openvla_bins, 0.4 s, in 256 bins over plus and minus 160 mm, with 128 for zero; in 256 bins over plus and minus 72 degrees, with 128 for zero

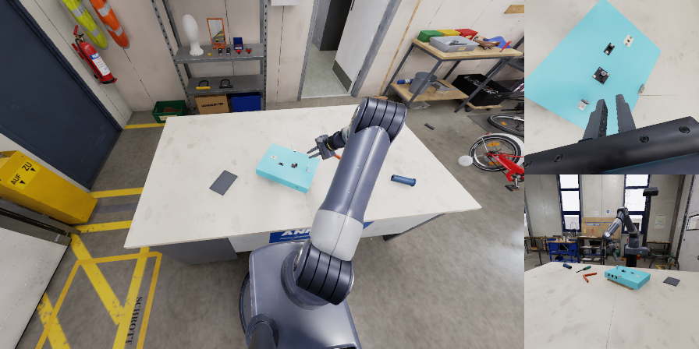R 252 -104 912, -51 27 82, -34 -94 10, 16. Base. Head -6 54. Camera 843, 0 -59 -81

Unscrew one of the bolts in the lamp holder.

84 119 143 129 123 85 38 128 128 128 128 128
